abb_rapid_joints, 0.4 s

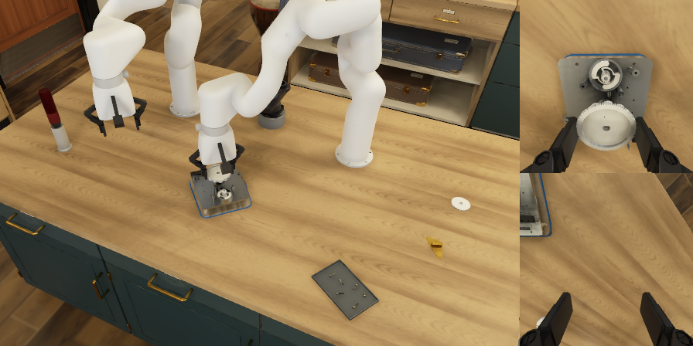R joints -55 -19 60 130 18 61 -51, 470 -270 965, 1 0 -100, 71 -71 1, 85. L joints 50 11 -8 127 2 42 86, 408 8 858, 1 -1 -100, 70 -71 1, 72. Camera 1240 533 1739, -67 -31 -68, -43 90 0
T_ROB_R: MoveAbsJ [-55.3,-18.8,59.5,130.3,18.5,60.6,-51.3], vmax, fine, tool0;
T_ROB_R: g_MoveTo 85.5;
T_ROB_L: MoveAbsJ [50.1,11.2,-7.5,126.7,2.3,41.6,85.6], vmax, fine, tool0;
T_ROB_L: g_MoveTo 72.0;

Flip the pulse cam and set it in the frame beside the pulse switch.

T_ROB_R: MoveAbsJ [-55.4,-18.7,59.6,130.2,18.4,60.7,-51.3], vmax, fine, tool0;
T_ROB_L: MoveAbsJ [50.2,11.8,-7.5,126.3,2.1,41.9,86.3], vmax, fine, tool0;
T_ROB_L: g_MoveTo 63.0;
